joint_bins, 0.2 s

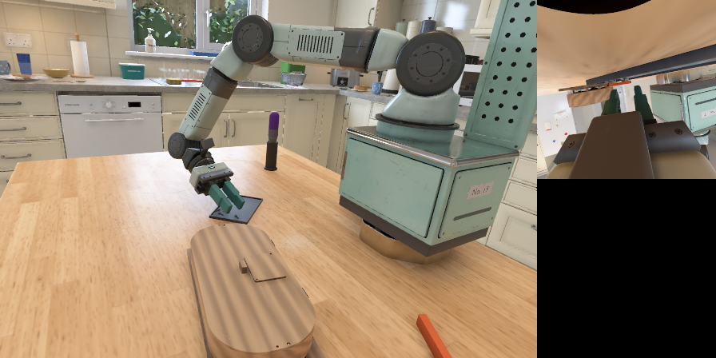R joints 52 81 7 72 17 87 16, 316 -240 37, -26 86 -43, -96 -29 0, 28. Camera 606 414 370, -47 -81 -35, -87 48 7

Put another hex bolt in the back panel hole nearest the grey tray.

128 130 128 126 128 128 127 37
